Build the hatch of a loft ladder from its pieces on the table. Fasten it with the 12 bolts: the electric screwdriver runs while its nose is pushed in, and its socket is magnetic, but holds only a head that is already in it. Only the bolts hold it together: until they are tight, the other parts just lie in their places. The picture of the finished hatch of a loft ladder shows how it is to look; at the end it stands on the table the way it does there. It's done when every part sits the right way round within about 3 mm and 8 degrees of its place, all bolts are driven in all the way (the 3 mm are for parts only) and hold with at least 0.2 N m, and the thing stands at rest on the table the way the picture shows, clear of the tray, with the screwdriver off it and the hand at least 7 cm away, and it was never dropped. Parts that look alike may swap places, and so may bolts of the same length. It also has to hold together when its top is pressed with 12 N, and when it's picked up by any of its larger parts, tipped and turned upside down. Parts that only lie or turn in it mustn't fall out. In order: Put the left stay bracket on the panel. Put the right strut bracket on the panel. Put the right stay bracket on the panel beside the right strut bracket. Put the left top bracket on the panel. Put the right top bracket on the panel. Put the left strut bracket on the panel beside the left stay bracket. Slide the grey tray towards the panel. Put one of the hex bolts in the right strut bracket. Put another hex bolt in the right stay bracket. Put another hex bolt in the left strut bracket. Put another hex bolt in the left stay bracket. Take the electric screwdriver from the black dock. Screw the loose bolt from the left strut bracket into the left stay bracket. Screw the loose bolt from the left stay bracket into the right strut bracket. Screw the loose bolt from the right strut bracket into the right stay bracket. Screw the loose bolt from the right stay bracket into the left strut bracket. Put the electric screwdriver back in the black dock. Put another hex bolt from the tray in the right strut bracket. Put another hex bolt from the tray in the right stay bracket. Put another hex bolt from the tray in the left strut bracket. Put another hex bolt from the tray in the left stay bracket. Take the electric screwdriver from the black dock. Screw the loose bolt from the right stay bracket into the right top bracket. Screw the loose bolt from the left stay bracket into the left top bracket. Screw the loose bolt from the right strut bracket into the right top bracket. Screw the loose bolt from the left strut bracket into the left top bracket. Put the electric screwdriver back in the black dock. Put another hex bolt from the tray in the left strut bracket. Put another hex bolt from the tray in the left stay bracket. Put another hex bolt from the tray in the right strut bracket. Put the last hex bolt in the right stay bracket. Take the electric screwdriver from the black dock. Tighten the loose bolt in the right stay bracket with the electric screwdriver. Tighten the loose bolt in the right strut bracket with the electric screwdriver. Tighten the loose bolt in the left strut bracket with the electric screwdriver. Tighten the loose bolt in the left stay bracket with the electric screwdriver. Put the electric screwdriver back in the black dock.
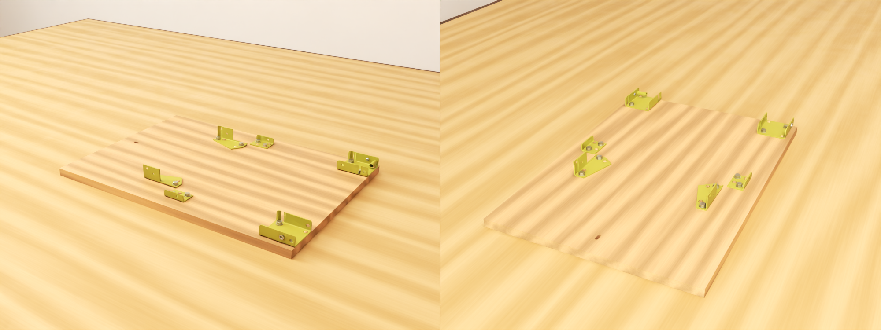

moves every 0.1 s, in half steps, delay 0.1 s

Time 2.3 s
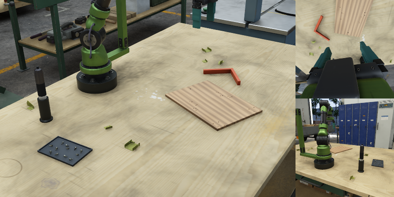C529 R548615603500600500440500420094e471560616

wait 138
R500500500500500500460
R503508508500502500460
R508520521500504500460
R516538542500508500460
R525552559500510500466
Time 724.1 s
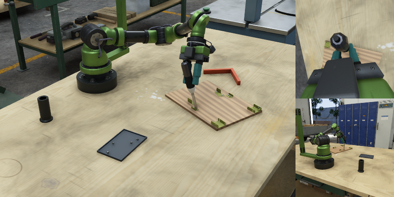C529 R533657560484586451420518558028e512644651

hold
R494502497500500500500e500510497
R486504498501500490500
R477508495504500481500e497518500
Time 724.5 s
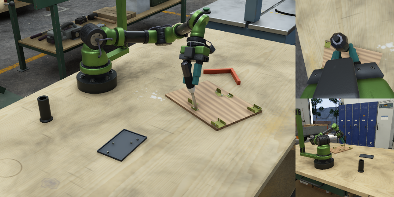C529 R532657560485586451420518557028e512645650

R473512494506500476500
R473514494505502474500e498518496
R476512494503502476500
R480512495504500479500
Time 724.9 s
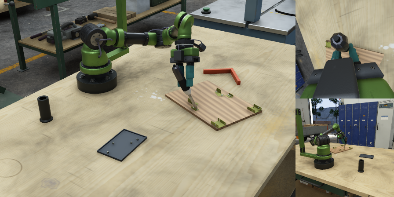C529 R527659559502589454425532558028e511648651

R484510496504500484500e500508497
R490506499503500491500
R497502500500500500500
R504498501499502507500
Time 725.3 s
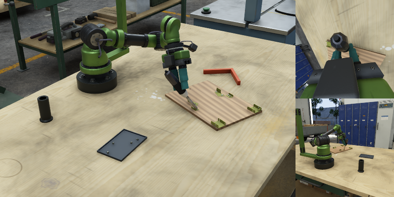C529 R524661558516589457430541559028e511650650

R509494503498502514500
R511492502498500517500
R509490503496500516500
R504492501498500511500
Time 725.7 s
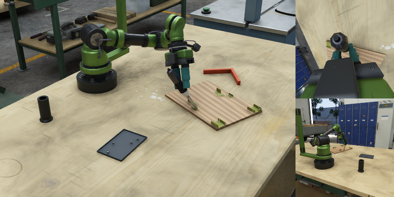C529 R526660559508589456428536559028e511649650

R500494500
R497494500
R496492499
R496492499
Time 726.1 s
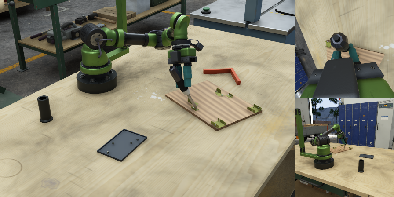C529 R527659559504589455427533559028e511648650

R496492499
R496490499
R494488500
R494486500
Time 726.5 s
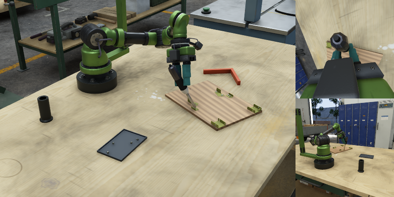C529 R525657559504589455426533559028e512646650

R496488499
R497490500
hold
R500498500
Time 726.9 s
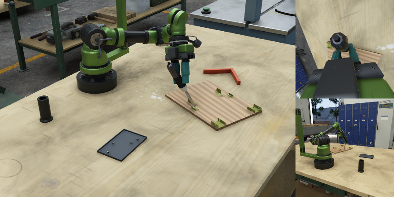C529 R524655559504589455426533559028e512644650

hold
hold
hold
hold
hold
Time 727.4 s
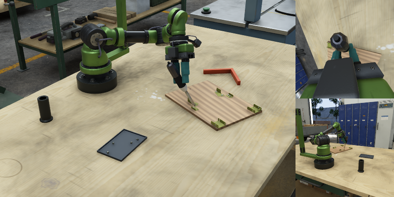C529 R524655559504589455426533559028e512644650

hold
hold
hold
hold
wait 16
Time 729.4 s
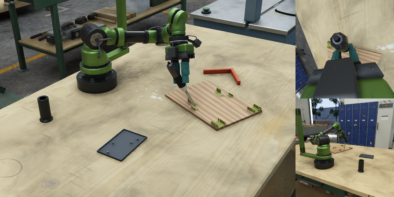C529 R524655559504589455426533559028e512644650

hold
hold
hold
hold
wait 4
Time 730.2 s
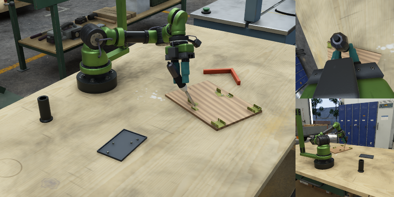C529 R524655559504589455426533559028e512644650

hold
hold
hold
hold
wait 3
